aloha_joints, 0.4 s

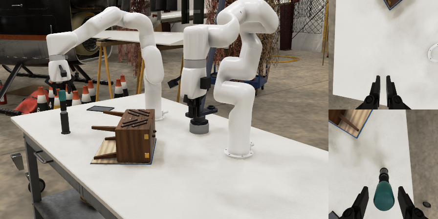R joints -25 8 11 108 11 66 79, 554 -413 224, 1 19 -98, 99 -13 -1, 60. L joints -18 -26 2 133 1 73 89, 393 425 281, 1 0 -100, -96 -27 -1, 12. Camera 1191 1366 635, -56 -78 -27, -81 58 -2
[-0.312, -0.453, 0.030, 2.323, 0.011, 1.268, 1.558, 0.14, -0.428, 0.140, 0.191, 1.890, 0.184, 1.154, 1.381, 0.67]

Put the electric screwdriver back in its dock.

[-0.312, -0.453, 0.030, 2.323, 0.011, 1.268, 1.558, 0.14, -0.426, 0.111, 0.183, 1.768, 0.181, 1.304, 1.402, 0.67]
